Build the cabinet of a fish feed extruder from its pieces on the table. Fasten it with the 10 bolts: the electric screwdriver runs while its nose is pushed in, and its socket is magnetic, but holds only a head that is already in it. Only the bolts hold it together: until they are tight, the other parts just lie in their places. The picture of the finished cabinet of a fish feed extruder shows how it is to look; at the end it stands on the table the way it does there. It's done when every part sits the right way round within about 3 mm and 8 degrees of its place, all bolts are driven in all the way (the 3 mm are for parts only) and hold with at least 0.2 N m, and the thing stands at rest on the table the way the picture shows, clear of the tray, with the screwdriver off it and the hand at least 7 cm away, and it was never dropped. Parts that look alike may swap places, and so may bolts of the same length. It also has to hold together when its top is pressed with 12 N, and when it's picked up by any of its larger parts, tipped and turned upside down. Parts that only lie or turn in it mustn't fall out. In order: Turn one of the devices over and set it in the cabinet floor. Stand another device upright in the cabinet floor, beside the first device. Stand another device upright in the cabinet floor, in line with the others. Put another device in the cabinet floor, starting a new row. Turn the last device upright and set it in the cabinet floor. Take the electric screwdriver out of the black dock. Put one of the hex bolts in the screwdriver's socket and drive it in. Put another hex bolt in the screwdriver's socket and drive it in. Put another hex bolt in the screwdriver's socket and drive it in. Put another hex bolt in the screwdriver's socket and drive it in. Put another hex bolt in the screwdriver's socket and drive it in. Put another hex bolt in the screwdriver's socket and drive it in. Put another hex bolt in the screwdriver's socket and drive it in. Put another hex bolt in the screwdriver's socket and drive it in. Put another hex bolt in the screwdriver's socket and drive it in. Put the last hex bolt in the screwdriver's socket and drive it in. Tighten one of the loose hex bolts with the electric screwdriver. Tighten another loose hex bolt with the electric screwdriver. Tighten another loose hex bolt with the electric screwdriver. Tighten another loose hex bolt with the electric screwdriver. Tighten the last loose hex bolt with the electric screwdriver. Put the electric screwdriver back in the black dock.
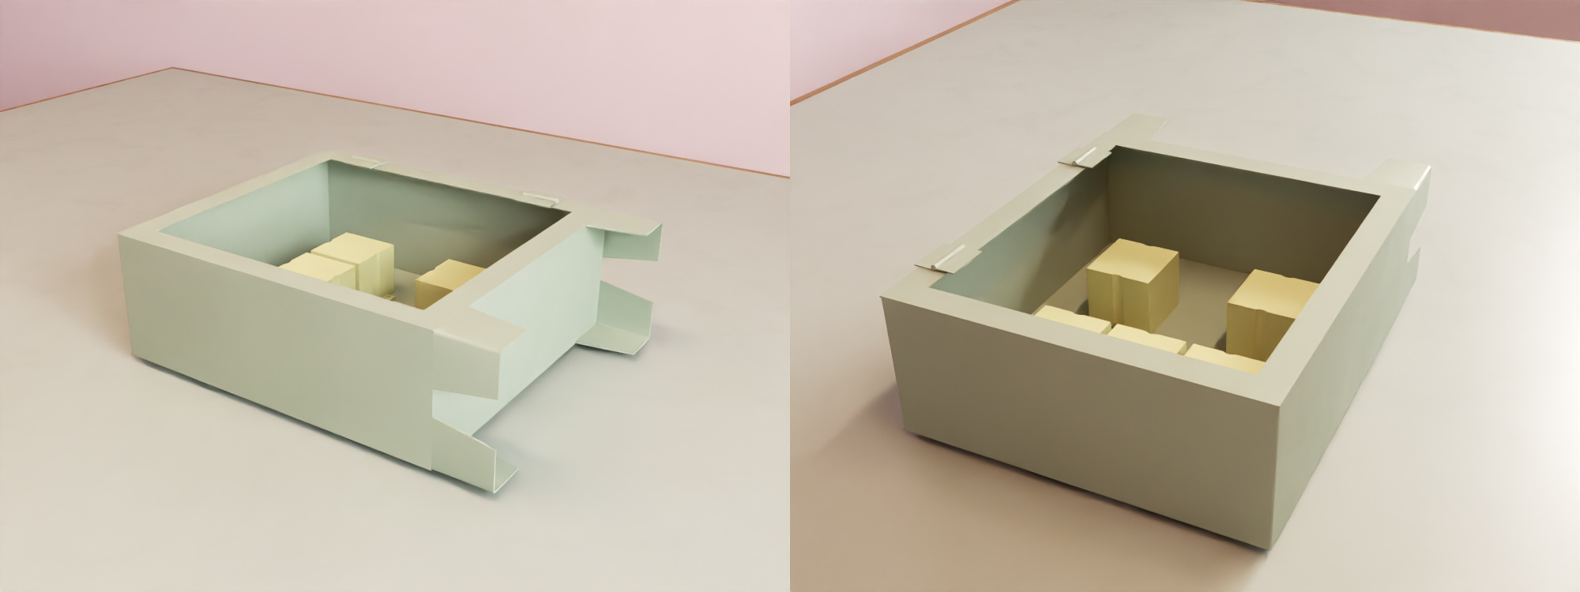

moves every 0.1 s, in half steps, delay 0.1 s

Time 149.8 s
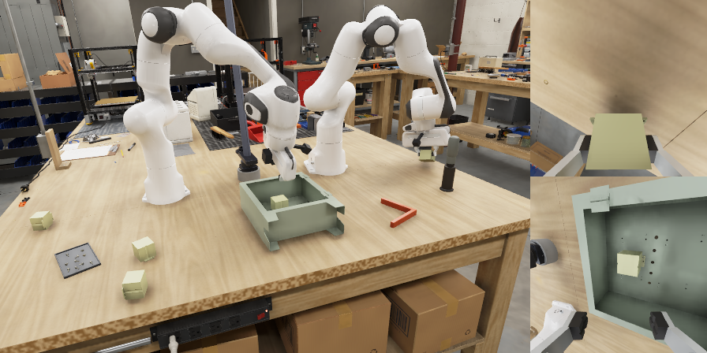C522 R507604517489593536529538412068e430489555 L679635619510598482435520574048e610498592

R452468415490500498500 L501500502506548498500
R447466413490500498500 L502500499506548498500
R444466416490500498500 L502500499504548499500
R441466419490500498500 L500500500504550499500
R441470424492500499500 L501500502504550499500
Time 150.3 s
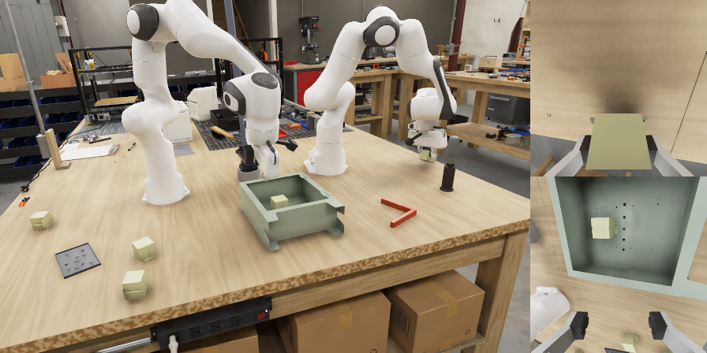C522 R494595494492596528531529409064e422487552 L679635618504599484476516596048e610498593

R438474427492500499500 L501500502503548497500
R433476431492500499500 L500500500502548499500e502502499
R427476433490500498500 L500500500502548499500
R423476440492500496503 L500500500503550500500
R421476444493500498500 L500500500502550499500
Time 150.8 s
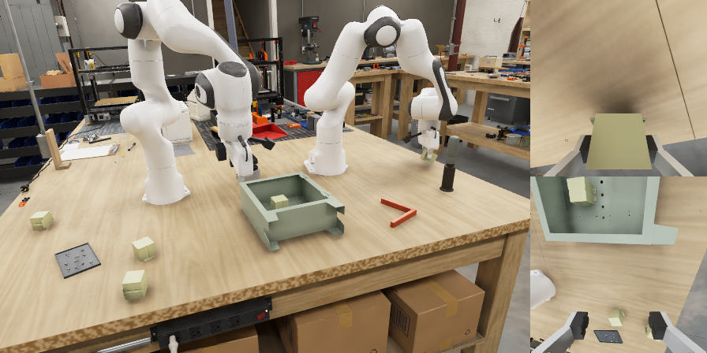C522 R476587475493598520531521407064e414485551 L679635619499599486522514597048e611498593

R419476445492500499500 L502500499500548500500
R419478448490500498496 L500498500500548500500
R416478451490502498495 L500498500500550500500
R412476462492502499500 L500498500498550501500
R407472477492500499500 L500500500497548503500
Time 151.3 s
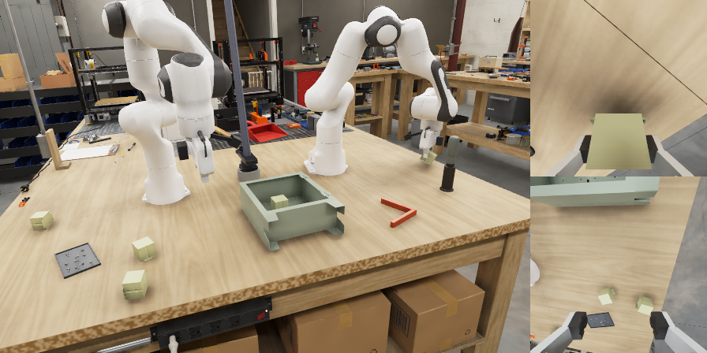C522 R455581461496599513532513406063e406483552 L679635619493599489563513576048e612498595

R403470491490500498500e429492531 L500498500497548503500
R403472501492500496500 L500498500497548503500
R411474507492500496500 L501498502496548501500
R417474510492500499500 L501500502494550502500
R427476510494500500500 L500498500494550502500
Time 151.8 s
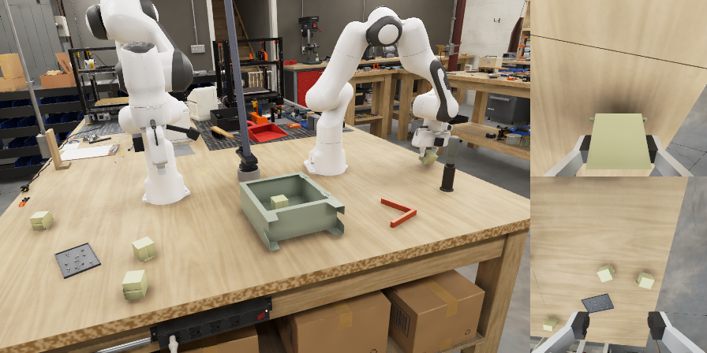C522 R430574459499600505532505405062e389482561 L679635619485599491590517539048e613498597

R440480506494500500500 L499498498494548502500e503502500
R454486502 L500500500493548504500
R469490500 L500500500491548505500
R483496501500502500500 L500500500491548505500
R493498501 L500498497491548505500
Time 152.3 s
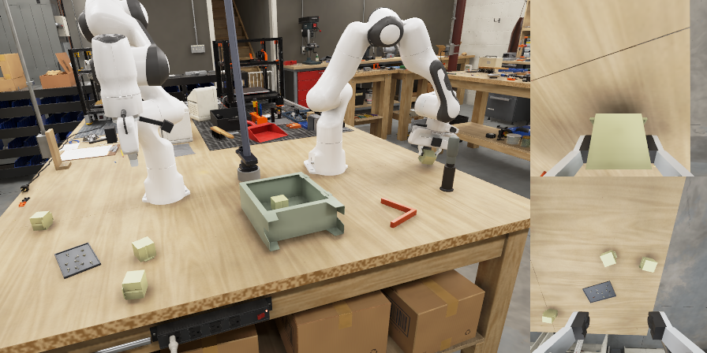C522 R415570460499600501532501405062e379483569 L679635619478597493597521493048e615499598

L500500500491548505500
L501500502488546505500
L501500502488546505500
L500500500488548505500
L502498499488548505500
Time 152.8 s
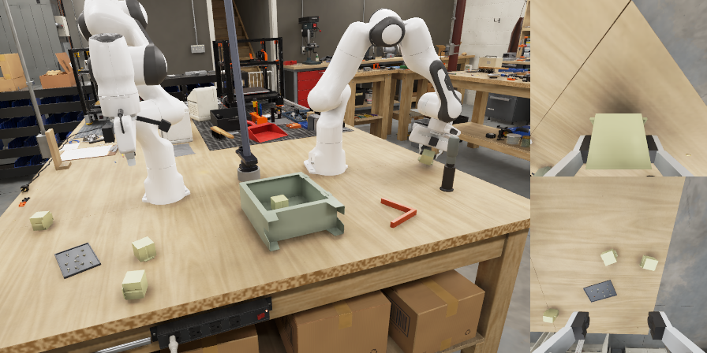C522 R414569460500600500531500405062e379483569 L679635619471596495583523449048e617499600

L500496500485546504500
L500496500484546506500
L501498502484546506500
L500502500485546507500
L500502500485546507500e510508499
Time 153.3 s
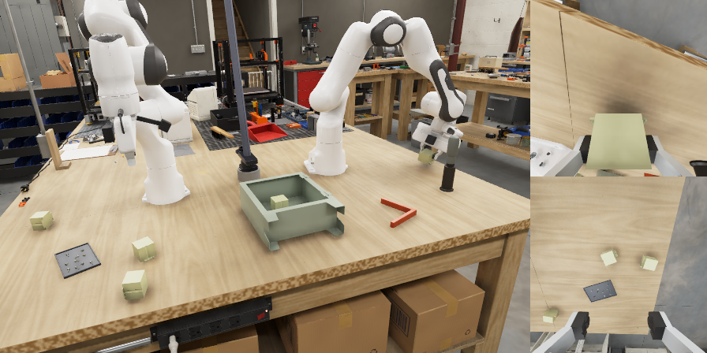C522 R415569460500600500531500405062e379483569 L679635619465593497551517416048e618500603

L500500500482544507500
L500498500482542507500
L498500501485536504500
L500500500488530505500
L500502503493520504500
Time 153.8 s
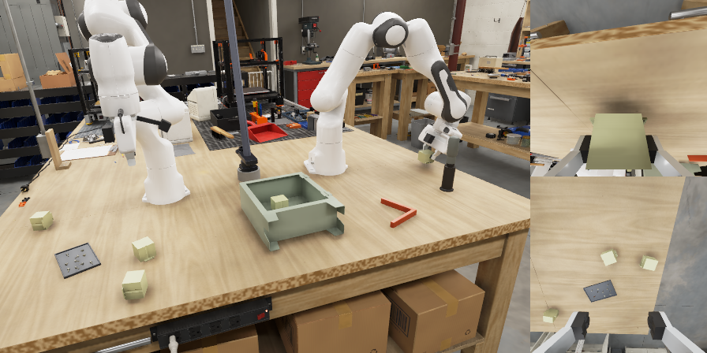C522 R415569460500600500531500405062e379483569 L679635619458591499513505401048e621501604

L500506500494510502500
L500506500498504501500
hold
L502500499500502500500
L500500500
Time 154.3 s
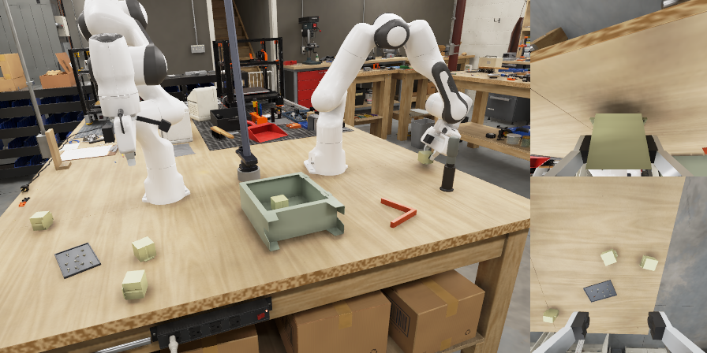C522 R415569460500600500531500405062e379483569 L679636619456590500502501400048e622502604

hold
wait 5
L500502500
L500508500500502500500
L500514500
L500516500
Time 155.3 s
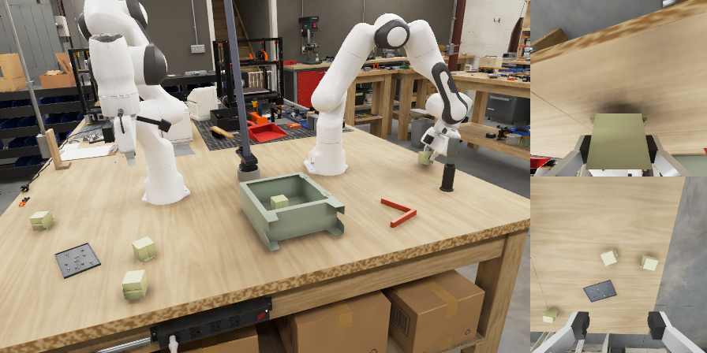C522 R414569460500600500531500405062e379483569 L679637619456590500501500400048e622503604

L500514500
L499512498
L499508498
L500504500
L501502502
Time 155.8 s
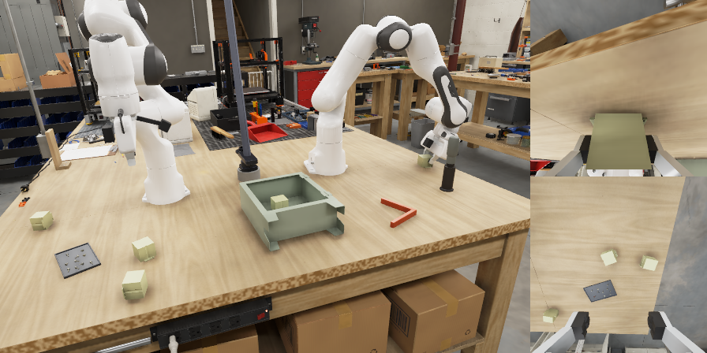C522 R415569460500600500531500405062e379483569 L679641619456590500501500400048e624505604

hold
hold
L500500500
L500502500501500502520
hold
hold
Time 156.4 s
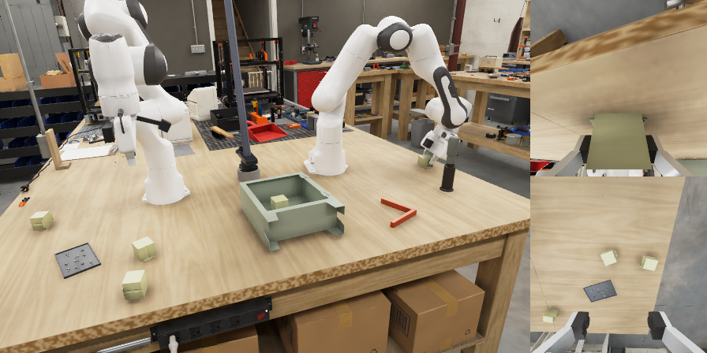C522 R415569460500600500531500405062e379483569 L679641619456590500501501400048e625505604

hold
hold
L500500500500500500500
L500500500
hold
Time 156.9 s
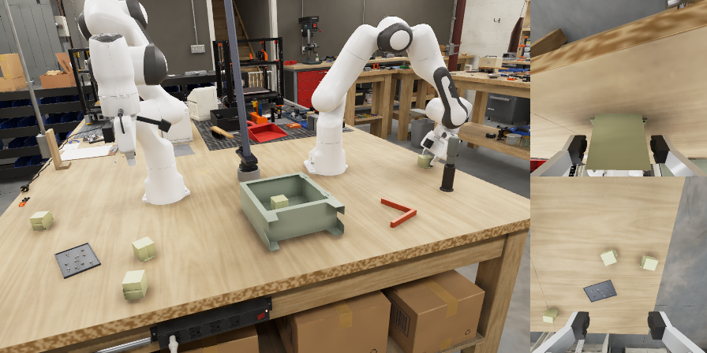C522 R415569460500600500531500405062e379483569 L679641619456590500501501400068e625505603

L501498502
L506490500
L508482501502496499500
L513476500503488495500
L510478499508478491500
L504486499512468487500
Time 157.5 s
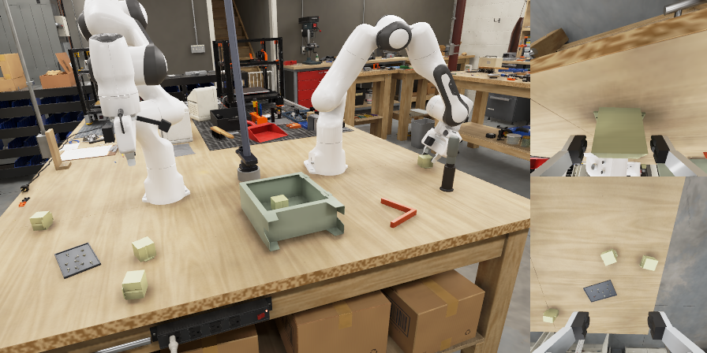C522 R415569460500600500531500405062e379483569 L681638619457590500505502400068e624504604

L497494500514460486500
L497494500513456484500
L496494498511454482500
L497496500511454482500e478486493
L496496501510454484504
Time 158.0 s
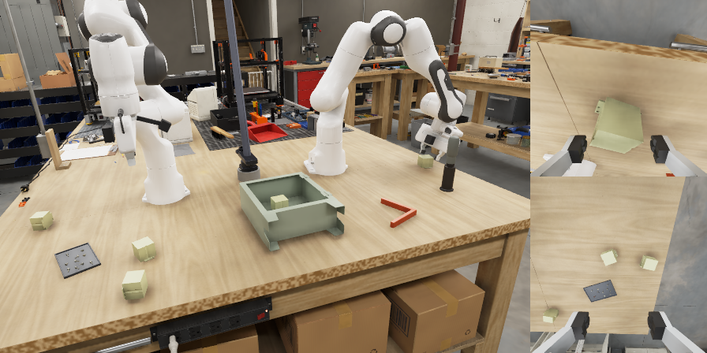C522 R415569460500600500531500405062e379483569 L681635619470595497541510409068e618499604

L497496500508454485500
L496496501507452486500
L496496498508452491497
L496494501509450495500
L497494500507450496500
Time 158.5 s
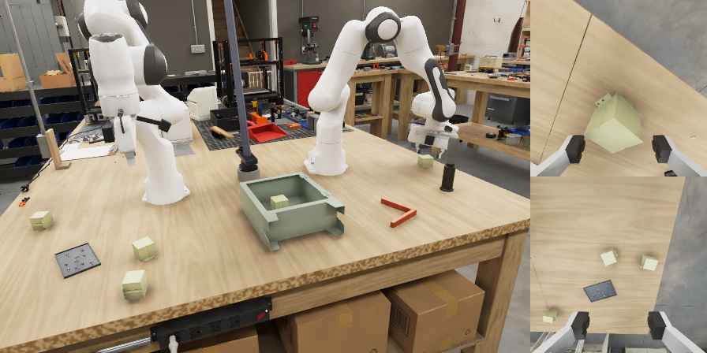C522 R414569460500600500531500405062e379483569 L680634619485599495578509438072e613496603

L497494503506450498500
L496496501505450496500
L497496500505450496500
L497496500503450497500
L496496501502450499500e491498489
